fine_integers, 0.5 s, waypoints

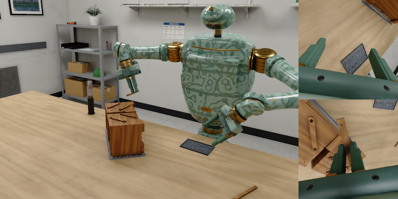R 434 -284 264, 4 40 -92, -32 87 36, 10. L 501 142 172, 4 -68 -73, -61 -60 52, 84. Base. Camera 1435 419 626, -81 -50 -32, -53 85 2
43412,-28433,26402,-4768,29393,5967,1028,50052,14229,17212,23001,-7675,3482,8373,0,0,0

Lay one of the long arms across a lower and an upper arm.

42556,-34214,22745,-1396,31019,1981,0,51852,20846,12047,27032,-7197,1799,9476,1,-4,-2
